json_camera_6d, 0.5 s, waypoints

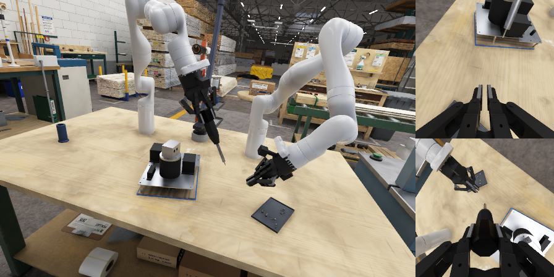R -7 -79 690, 36 90 25, -84 43 -33, 34. L 159 144 717, -72 54 43, 10 -54 84, 8. Camera 501, 10 -91 -39
{"right": {"position": [-0.007, -0.079, 0.690], "rotation": [0.407, 0.086, -0.909, -0.838, 0.431, -0.334], "gripper": 0.034}, "left": {"position": [0.159, 0.144, 0.717], "rotation": [-0.689, -0.642, -0.337, 0.095, -0.541, 0.836], "gripper": 0.008}}

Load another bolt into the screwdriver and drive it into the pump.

{"right": {"position": [-0.052, -0.170, 0.672], "rotation": [0.046, 0.321, -0.946, -0.990, 0.144, 0.001], "gripper": 0.024}, "left": {"position": [0.171, 0.156, 0.709], "rotation": [-0.717, -0.237, -0.656, -0.317, -0.727, 0.609], "gripper": 0.009}}
